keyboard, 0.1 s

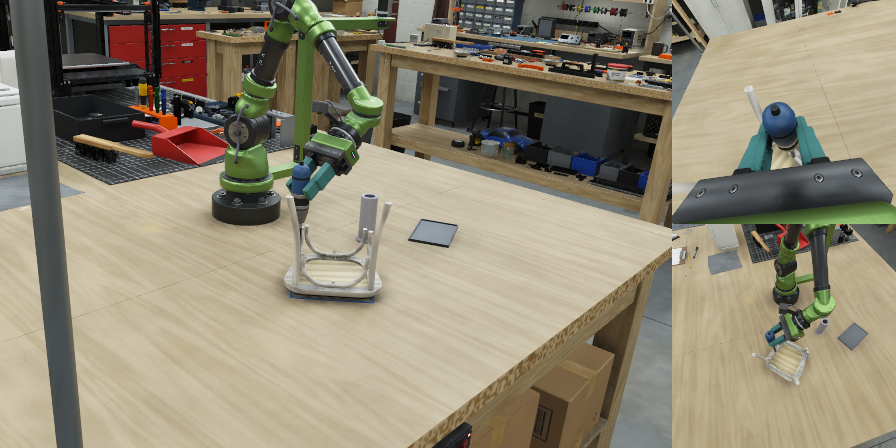R -40 402 1218, -55 59 -59, -73 0 68, 35. Camera 596, 2 36 93, 100 -6 0

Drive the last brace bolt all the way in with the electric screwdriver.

> x10
